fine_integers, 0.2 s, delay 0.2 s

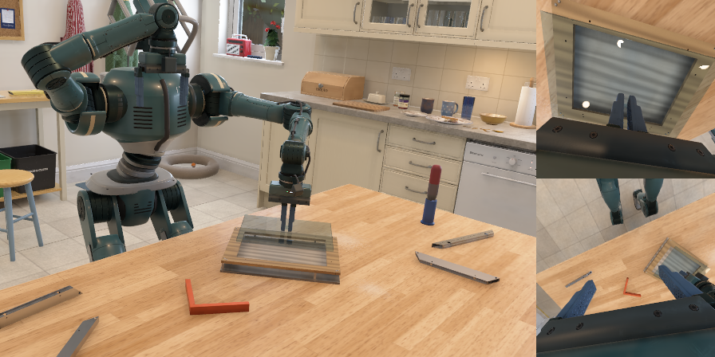R 336 -109 416, 0 0 -100, 0 100 0, 110. L 548 166 97, -1 0 -100, -68 -74 1, 8. Base. Camera 1543 -730 614, -74 61 -28, 62 78 7
33642,-10886,41643,-6,-31400,-5,11000,54753,16628,9680,29242,-11363,-89,769,0,0,0

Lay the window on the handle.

33539,-10888,41593,-8,-31413,-9,11000,54768,15967,6729,29237,-11433,-49,0,4,4,0
